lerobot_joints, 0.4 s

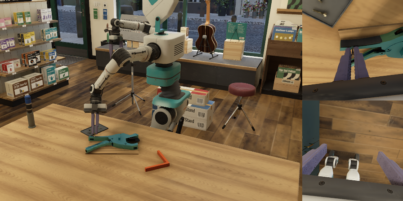R joints 103 19 -84 82 -79 101 -115, 485 -65 325, 0 0 -100, -1 -100 0, 128. L joints 13 100 -60 106 -122 69 -32, 178 662 56, -28 51 -82, -87 -50 -1, 8. Torso joints 387. Base. Camera -783 1871 868, 41 -83 -37, -89 -45 1
{"right_j1.pos": 103.0, "right_j2.pos": 18.6, "right_j3.pos": -84.4, "right_j4.pos": 81.6, "right_j5.pos": -79.0, "right_j6.pos": 101.3, "right_j7.pos": -115.0, "right_grip.pos": 100, "left_j1.pos": 12.7, "left_j2.pos": 100.2, "left_j3.pos": -60.4, "left_j4.pos": 106.2, "left_j5.pos": -121.6, "left_j6.pos": 68.7, "left_j7.pos": -32.2, "left_grip.pos": 6, "t1.pos": 387.5, "forward.pos": 0.0, "left.pos": 0.0, "turn_left.pos": 0.0}

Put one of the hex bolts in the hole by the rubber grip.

{"right_j1.pos": 103.2, "right_j2.pos": 18.4, "right_j3.pos": -84.6, "right_j4.pos": 81.1, "right_j5.pos": -78.9, "right_j6.pos": 101.3, "right_j7.pos": -115.2, "right_grip.pos": 100, "left_j1.pos": 12.6, "left_j2.pos": 100.1, "left_j3.pos": -60.4, "left_j4.pos": 105.9, "left_j5.pos": -121.3, "left_j6.pos": 68.2, "left_j7.pos": -32.5, "left_grip.pos": 0, "t1.pos": 396.2, "forward.pos": 0.0, "left.pos": 0.0, "turn_left.pos": 0.0}
